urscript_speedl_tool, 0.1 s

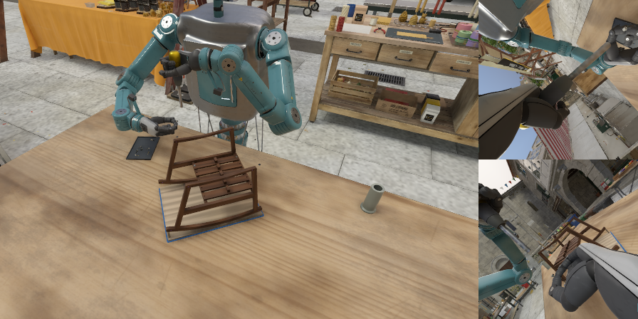R -212 527 818, 96 1 29, 29 1 -96, 0, tips 18 40 106, 19 53 108, 7 44 65. L -240 308 770, -88 7 -46, 46 -2 -89, 0, tips 36 -63 103, 20 -35 70, 5 -35 70. Base. Camera 678, 1 65 76, 100 -1 0

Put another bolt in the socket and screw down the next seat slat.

speedl(in_tool([0.098, 0.051, 0.090, -0.15, 0.45, -0.01]), a=5) # right
rq_move(255) # right
set_thumb([0.000, 0.000, 0.000]) # right
set_index([0.000, 0.000, 0.000]) # right
set_middle([0.000, 0.000, 0.000]) # right
speedl(in_tool([0.029, -0.007, -0.002, 0.00, 0.00, 0.00]), a=5) # left
rq_move(255) # left
set_thumb([0.000, 0.000, 0.000]) # left
set_index([0.000, 0.000, 0.000]) # left
set_middle([0.000, 0.000, 0.000]) # left
set_base([0.000, 0.000, 0.00])
